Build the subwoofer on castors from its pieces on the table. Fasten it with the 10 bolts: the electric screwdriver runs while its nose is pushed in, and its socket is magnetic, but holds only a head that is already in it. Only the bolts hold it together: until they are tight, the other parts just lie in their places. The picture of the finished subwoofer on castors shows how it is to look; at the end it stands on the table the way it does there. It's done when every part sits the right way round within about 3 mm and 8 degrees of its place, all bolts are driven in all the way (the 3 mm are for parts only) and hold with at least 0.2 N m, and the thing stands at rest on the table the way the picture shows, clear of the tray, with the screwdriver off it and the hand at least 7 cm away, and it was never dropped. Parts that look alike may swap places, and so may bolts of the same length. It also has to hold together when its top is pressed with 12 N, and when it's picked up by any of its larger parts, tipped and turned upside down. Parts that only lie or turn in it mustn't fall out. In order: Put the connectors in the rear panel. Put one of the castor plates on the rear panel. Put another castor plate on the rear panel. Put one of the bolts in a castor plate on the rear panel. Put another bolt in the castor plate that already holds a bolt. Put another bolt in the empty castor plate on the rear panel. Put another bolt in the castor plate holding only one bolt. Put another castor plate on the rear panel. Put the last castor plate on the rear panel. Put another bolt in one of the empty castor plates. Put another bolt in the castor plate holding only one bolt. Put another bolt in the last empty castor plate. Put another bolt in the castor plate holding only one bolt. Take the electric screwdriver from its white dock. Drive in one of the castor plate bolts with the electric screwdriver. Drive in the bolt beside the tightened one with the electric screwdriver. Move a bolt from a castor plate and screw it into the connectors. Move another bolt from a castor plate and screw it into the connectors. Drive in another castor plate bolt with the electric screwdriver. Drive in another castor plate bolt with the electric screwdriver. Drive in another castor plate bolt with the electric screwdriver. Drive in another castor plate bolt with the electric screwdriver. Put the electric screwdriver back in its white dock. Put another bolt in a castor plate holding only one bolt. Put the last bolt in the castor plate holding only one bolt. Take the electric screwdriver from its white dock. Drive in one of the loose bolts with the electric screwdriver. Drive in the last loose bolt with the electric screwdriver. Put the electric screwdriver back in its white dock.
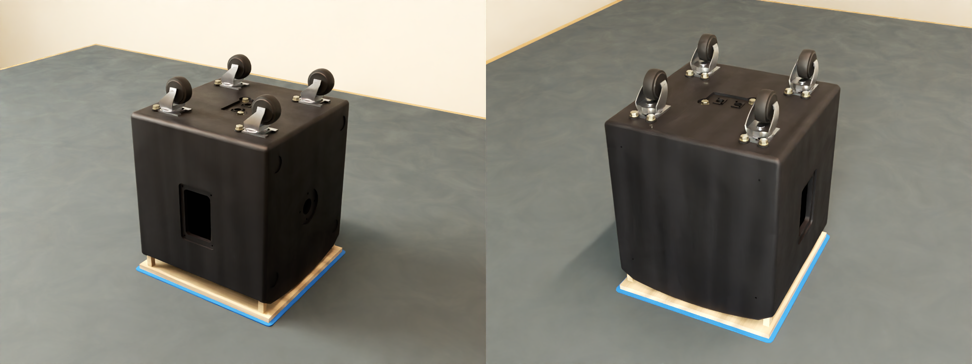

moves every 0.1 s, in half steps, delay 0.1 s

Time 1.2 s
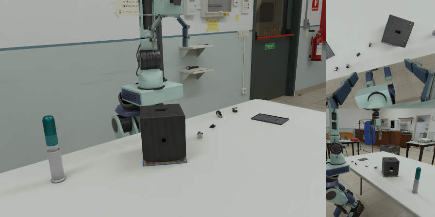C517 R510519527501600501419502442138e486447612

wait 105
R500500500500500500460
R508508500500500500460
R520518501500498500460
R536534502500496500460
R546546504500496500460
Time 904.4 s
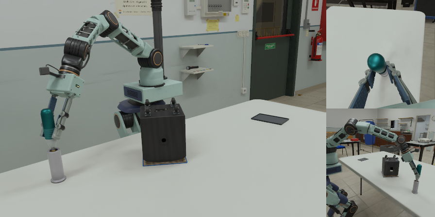C517 R413571450478584450409500540034e441491570

hold
R500498500
hold
hold
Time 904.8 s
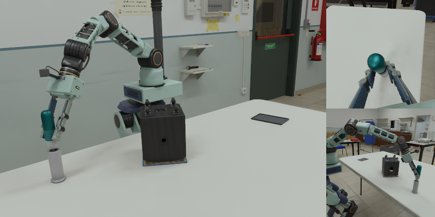C517 R413572450478584450409500540034e440492570

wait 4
R500500502
R500502502
R498504500
R498504500
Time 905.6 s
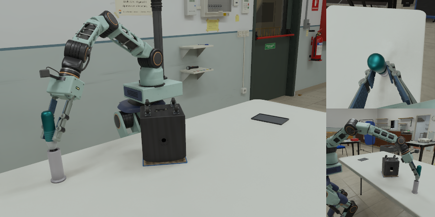C517 R413573450478584450408500540034e440492570

R500504500
R500502500
hold
R500500500
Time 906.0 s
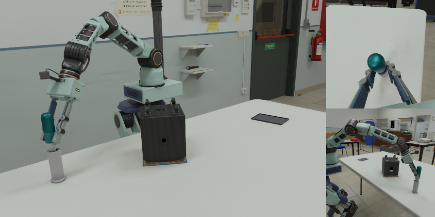C517 R413574450478584450408500540034e440492570

R502502500
R500504500
R500504502
R500502502
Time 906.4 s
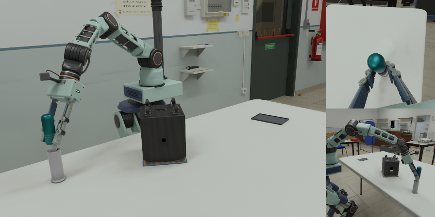C517 R413575450478584450408500540034e440493570

R500502500
R500502500
R500504500
R500498500
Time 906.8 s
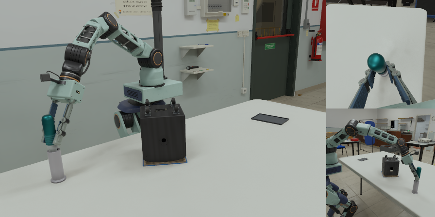C517 R413576450478584450409500540034e440493569

hold
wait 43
R500500500
hold
R500502500
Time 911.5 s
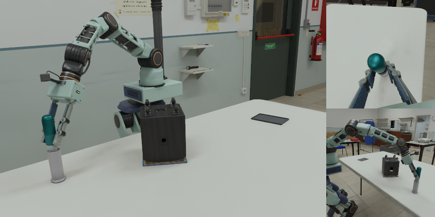C517 R413576450478584450408500540034e440493570

hold
R498502500
hold
hold
R500498500
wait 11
R498500500500500500526
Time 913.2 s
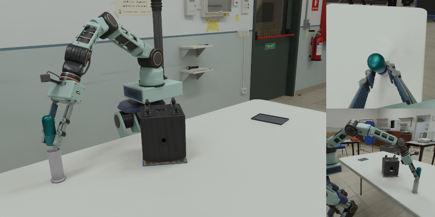C517 R413576450478584450408500540034e440493570

hold
hold
hold
hold
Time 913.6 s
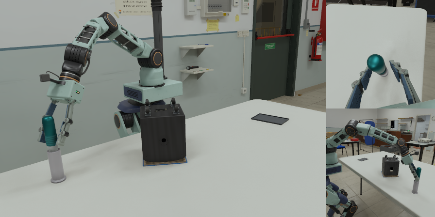C517 R413576450478584450408500540060e440493569

hold
hold
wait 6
R502496502
R505486510
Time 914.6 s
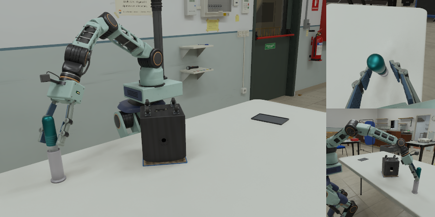C517 R413576450478584450408500540061e440493570

R507470518
R511450525
R514436531
R515426527
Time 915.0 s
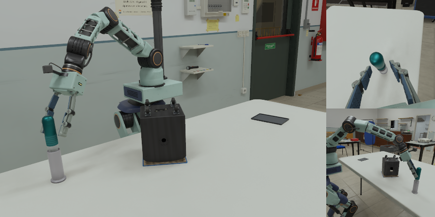C517 R416566455478583450408500540061e441485576

R511428519
R509438510
R502450506
R500462502
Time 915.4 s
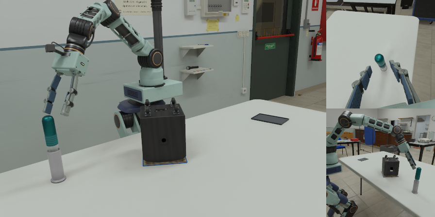C517 R417552458478584450408500540061e442479580

R498474500
R498486498
hold
R500500500
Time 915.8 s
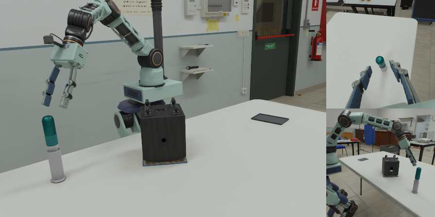C517 R417549458478584450408500540061e442479580

hold
hold
hold
hold
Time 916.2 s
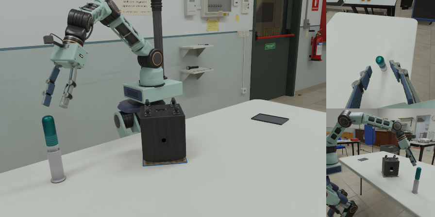C517 R417549458478584450408500540061e442479580

hold
hold
hold
hold
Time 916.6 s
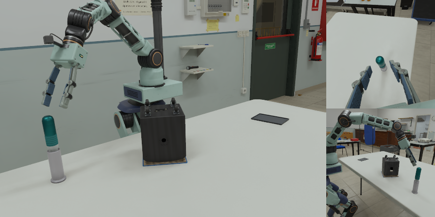C517 R417549458478584450408500540061e442479580

done
